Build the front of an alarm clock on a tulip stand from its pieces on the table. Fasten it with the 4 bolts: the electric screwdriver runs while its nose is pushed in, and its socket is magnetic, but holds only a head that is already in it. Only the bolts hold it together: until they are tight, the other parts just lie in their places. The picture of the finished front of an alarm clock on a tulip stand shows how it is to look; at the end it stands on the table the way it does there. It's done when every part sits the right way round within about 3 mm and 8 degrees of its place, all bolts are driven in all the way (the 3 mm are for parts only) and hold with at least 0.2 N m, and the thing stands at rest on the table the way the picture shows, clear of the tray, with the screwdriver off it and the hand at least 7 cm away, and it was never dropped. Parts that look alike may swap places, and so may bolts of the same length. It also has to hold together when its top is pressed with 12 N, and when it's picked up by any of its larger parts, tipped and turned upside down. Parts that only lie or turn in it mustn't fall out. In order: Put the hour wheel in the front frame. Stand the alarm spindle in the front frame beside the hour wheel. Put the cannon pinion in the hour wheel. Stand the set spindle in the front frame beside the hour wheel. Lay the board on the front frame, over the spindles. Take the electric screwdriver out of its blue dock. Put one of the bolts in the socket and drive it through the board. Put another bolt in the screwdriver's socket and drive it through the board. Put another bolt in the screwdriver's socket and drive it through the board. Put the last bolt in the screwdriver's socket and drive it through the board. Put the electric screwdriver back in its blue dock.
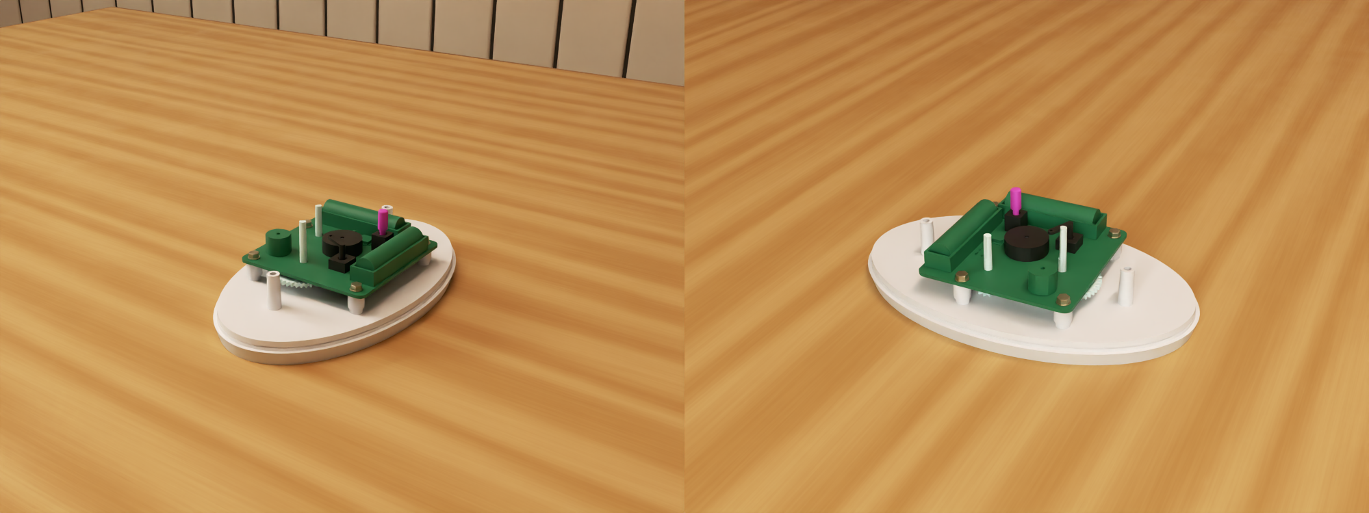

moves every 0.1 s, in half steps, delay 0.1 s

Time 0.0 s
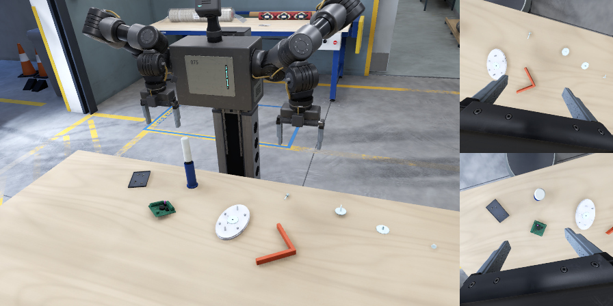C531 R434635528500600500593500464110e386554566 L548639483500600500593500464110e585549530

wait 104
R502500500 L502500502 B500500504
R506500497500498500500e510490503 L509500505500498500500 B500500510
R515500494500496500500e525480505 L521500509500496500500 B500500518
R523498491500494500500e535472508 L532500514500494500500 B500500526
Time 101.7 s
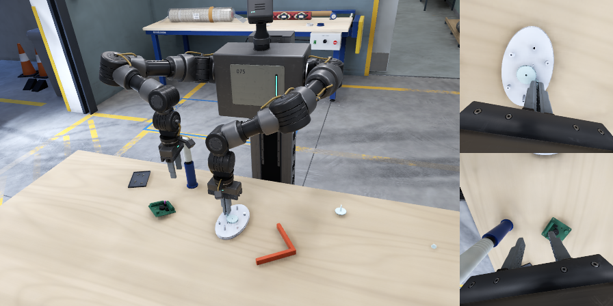C531 R440681517499600500477500403048e395588550 L486707489500600500408500540003e540610483

L498502500500490500500
hold
L500502500
L500502500500504502500
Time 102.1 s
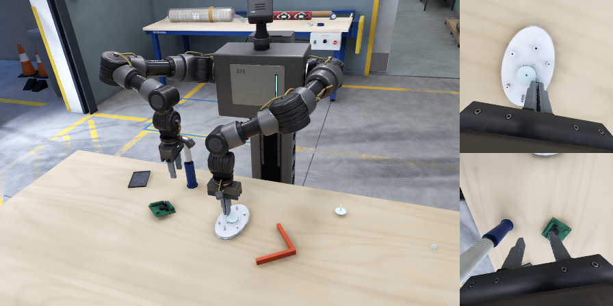C531 R440681517499600500477500403048e395588550 L485707489501600500406501535003e540611483

L502504500
L502502500500504500500
hold
hold
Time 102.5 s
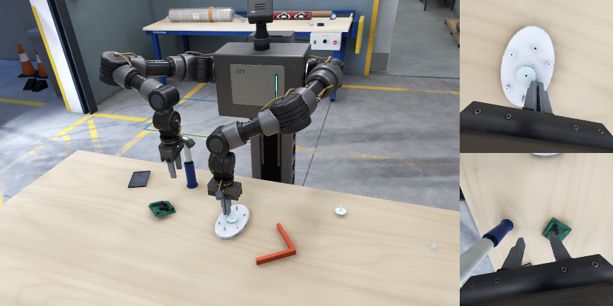C531 R440681517499600500477500403048e395588550 L485708489500600500407500538003e540611483

hold
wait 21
L500502500500500500521
hold
hold
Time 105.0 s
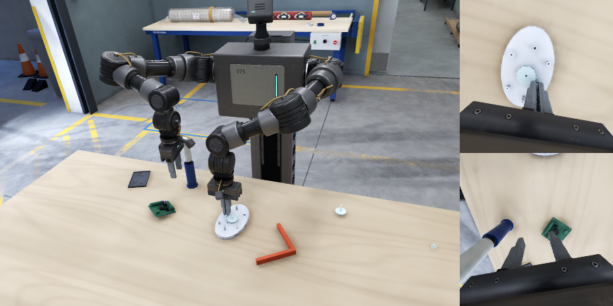C531 R440681517499600500477500403048e395588550 L485708489500600500407500538011e540611483

hold
hold
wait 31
L502490500
L502474500500498500500
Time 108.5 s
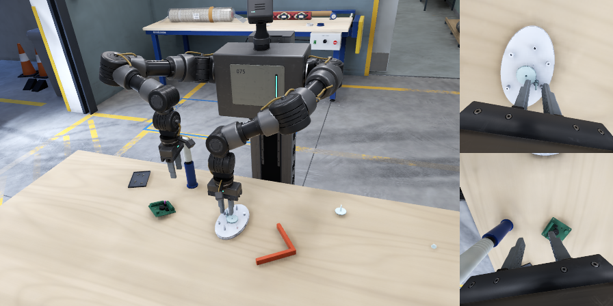C531 R440681517499600500477500403048e395588550 L485708489500600500407500538024e540611483

L506460497500496500500e508466497
L516454494500492500500
L535460492500482500516
L561474486500468500500
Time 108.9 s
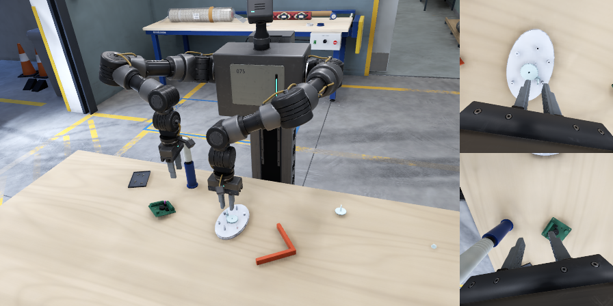C531 R440681517500600500477500403048e395587550 L488700488500600500406500533024e544604481

L582488477500458500500
L596498474500450500500
L602502473502446498500
L602504473502446498500
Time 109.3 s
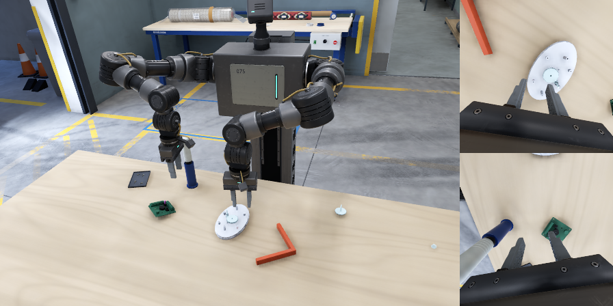C531 R440681517500600500477500403048e395587550 L505697483500600499400500502040e563605474

L602506471500446500500e598500480
L604506471500446500500e595482488
L608504471500446500500
L606504471502446500500e602494497
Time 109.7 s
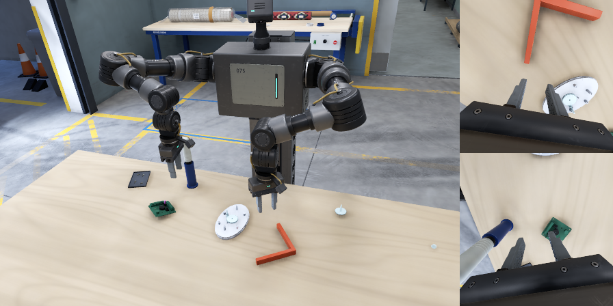C531 R440681517500600500477500403048e395588550 L526699477500600500407500464040e584603471

L604504471502446500500
L608504471500444498500
L606504471500444498500
L603502469500444500500
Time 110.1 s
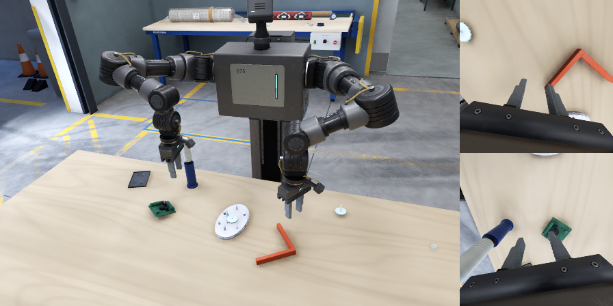C531 R440681517499600500477500403048e395587550 L548699471500600500428500430040e606604472

L604504471500446500500
L608504471500444498500e594500531
L608504471500444498500
L604502473500446500500
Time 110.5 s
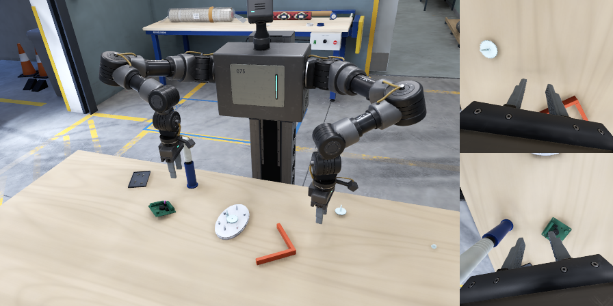C531 R440681517499600500477500403048e395588550 L570700465500600500461500408040e625605478

L606504473500444500500
L606504471500444500500
L606504471500444500500e564504540
L604504471500446498500
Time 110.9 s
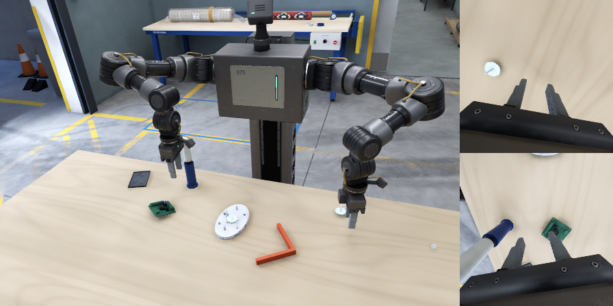C531 R440681517499600500477500403048e395587550 L592701459500600500500500400040e642607487

L606506471500446498500
L608506473500446500500
L604502471500446500500
L606504471500444498500
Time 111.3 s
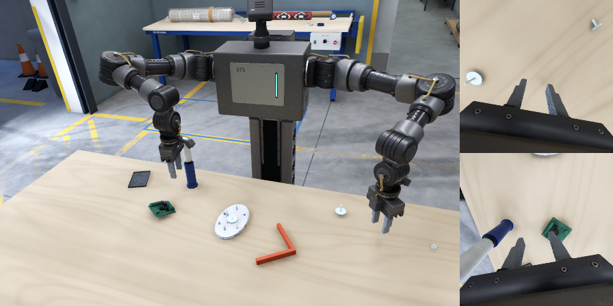C531 R440681517500600500477500403048e395587549 L614702453500600501539501408040e652609495

L602504471500446498500
L602502471498446498500
L596504472498450500500
L584510477500454500500
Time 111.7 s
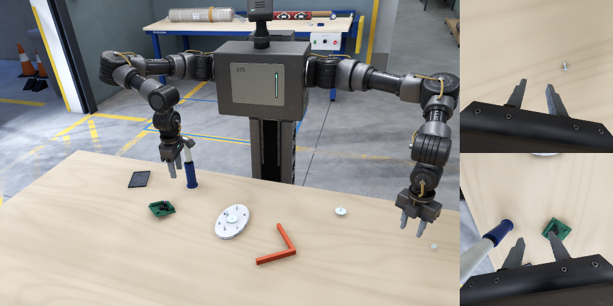C531 R440681517499600500477500403048e395587549 L635703447500600501571500430040e656611499

L566516481500464498500
L541520488500478498500
L519520494500488498500
L508514499
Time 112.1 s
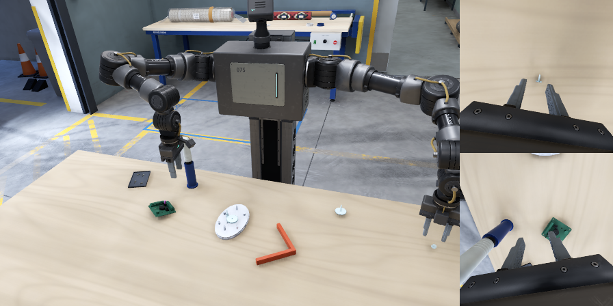C531 R440681517499600500477500403048e395587549 L647706444500600501585501447040e655613499

L502506500
L500502500498500500500
L500500500
hold
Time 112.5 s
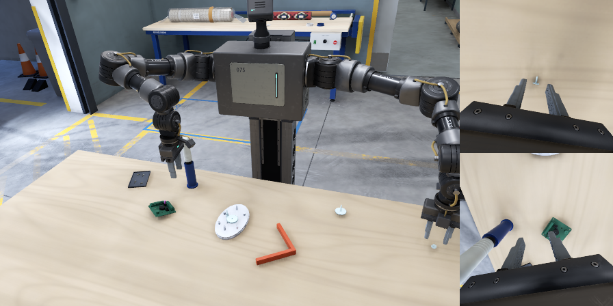C531 R440681517499600500477500403048e395587549 L648708444500600500586500449040e655613499

hold
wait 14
L500502502500500500474
L503510506
L505518508
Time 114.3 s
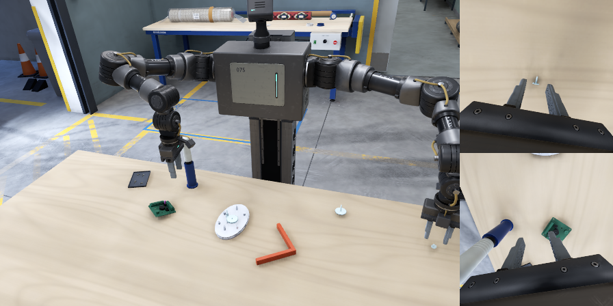C531 R440681517499600500477500403048e395587549 L648708444500600500586500449031e656614499

L507522509
L507522509
L505520508
L500518504
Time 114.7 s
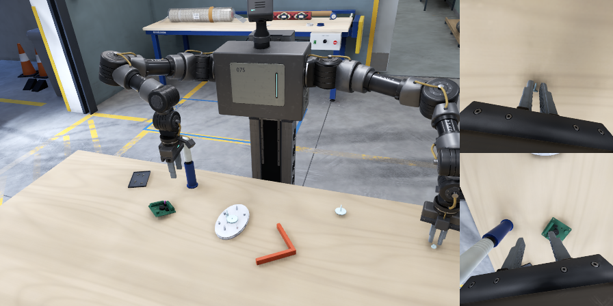C531 R440681517499600500477500403048e395587549 L649713446500600500586500449014e656616500

L500514502
L500510500
L500506500
hold
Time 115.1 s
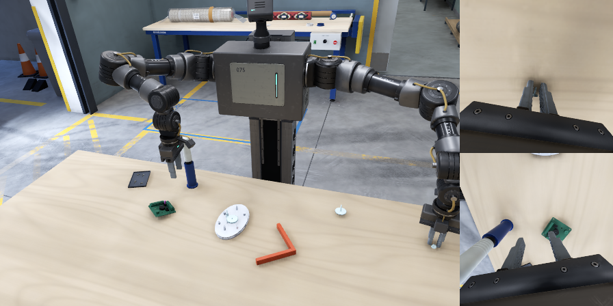C531 R440681517499600500477500403048e395587549 L649715446500600500586500449013e656617499

L500502500500500500486
hold
hold
hold
hold
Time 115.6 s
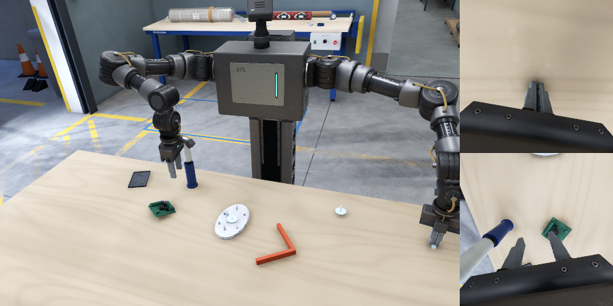C531 R440681517499600500477500403048e395587549 L649715446500600500586500449002e656617499

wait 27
R500500500500500500485
R514498495500500498500 L500492500
R537496488497502494500 L498478500500502500500
R560494480497502492500 L486464503500504502500
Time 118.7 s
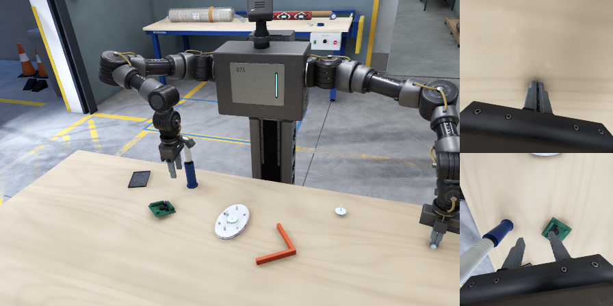C531 R442681516501600500477500403036e396587548 L649714446500600500586500449002e656616500

R574492476497504490500 L473458511503508506500
R585492469497504488500 L450460517503514510500
R591492466495504486500 L426468524503522514500
R593492466494504484500e544502461 L406476528504526516500
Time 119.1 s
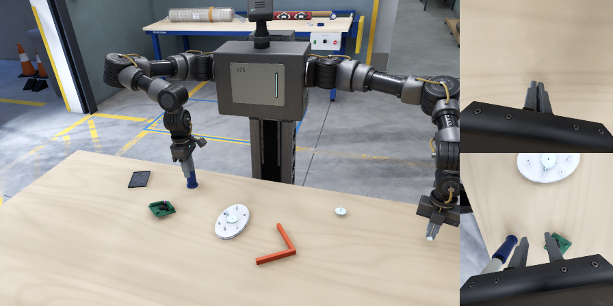C531 R458679510508600497474499403033e404588540 L642706449495600501581504442002e659613502

R595490466496504484500 L397478531504530518500
R595490466496504484500 L393480535504532520500
R597490466495504486500 L393482537502532522500e495492494
R597490466495504486500 L393482537502530522500
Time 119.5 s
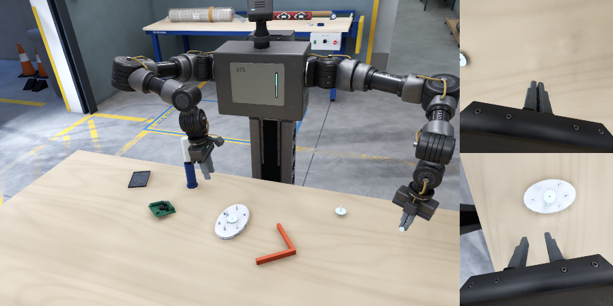C531 R477677503518598494471499404033e414589532 L621702455484599506566515426002e658612502

R595490466494504484500 L391482537500530522500
R591492468496504484500 L391484537498530522500
R589490467497504486500 L389480536498530522500
R583492471497504486500 L389478536498530524500e482500482
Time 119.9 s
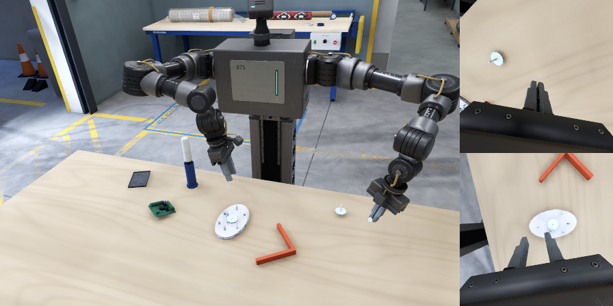C531 R497675496527596491468500405033e425591524 L599698463471595510546523414002e656612499

R570494479497502488500 L391480535497530524500
R551494485497502492500 L391480537495530525500
R529496491498502496500 L391482537494530523500e475504476
R514496497 L389480536493528525500
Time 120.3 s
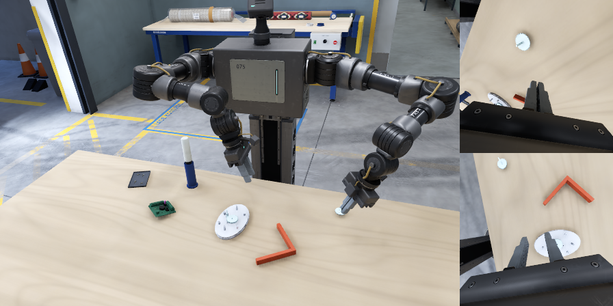C531 R510674492533594488466500406033e432593521 L577694470459590515523526406002e651612495

L391478533493528525500
L393476533491528525500
L393480537491526525500
L393482535489524525500e459512470
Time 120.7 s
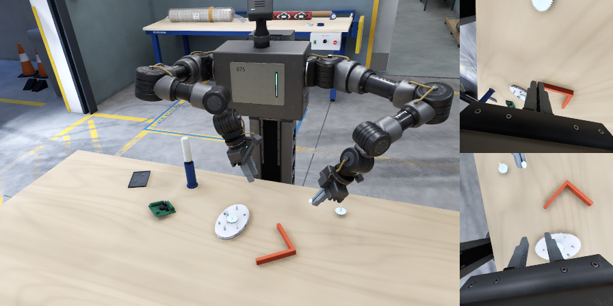C531 R511673492533593488466500406033e432594521 L554690477448583519499522402002e644615489

Re498498502 L393480535489524525500
L393478533489524525500
L397478533489522525500
L405482532486520524500
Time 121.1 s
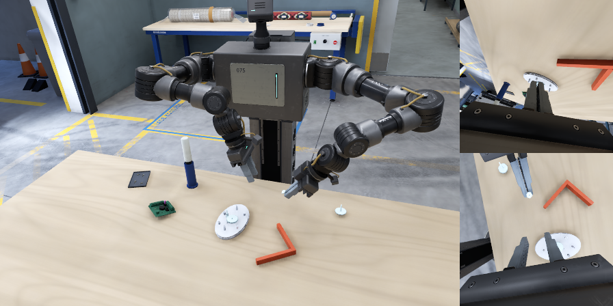C531 R511674492534593488466500406033e432593522 L532686484438575523479512403002e633618482

L417482529488518521500
L438486521492514517500
R500500500 L463492512495508511500
L484496506
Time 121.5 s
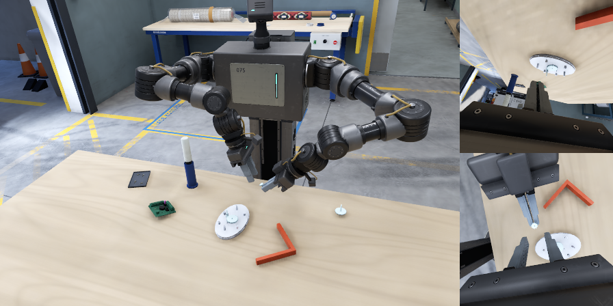C531 R511674492534593488466500406033e432593522 L517683490431568525467502406002e626622479

hold
hold
L500500500
hold
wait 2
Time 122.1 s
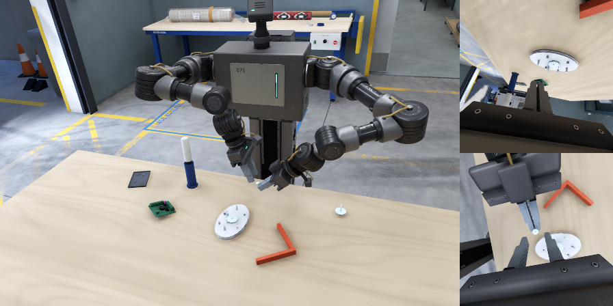C531 R511674492534593488466500406033e432594522 L516683490430567525466501406002e625622479

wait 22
R500500500500500498490
R502504500
R504510500
R508514497
R510516497
